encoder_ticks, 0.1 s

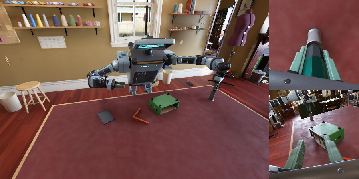R joints 8 65 30 122 -31 63 -72, 382 -288 214, 20 98 -8, 98 -20 0, 40. L joints 125 77 -84 87 -90 98 -141, 487 545 135, -1 0 -100, 48 -88 0, 31. Torso joints 322. Base. Camera 1260 -399 688, -84 20 -51, 23 97 0
2135,2782,2386,3441,1690,2762,1233,40,3467,2919,1090,3036,1024,3163,440,31,322,0,0,2048

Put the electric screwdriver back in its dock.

2135,2781,2387,3441,1690,2762,1233,40,3466,2920,1090,3038,1023,3162,442,15,322,0,0,2048
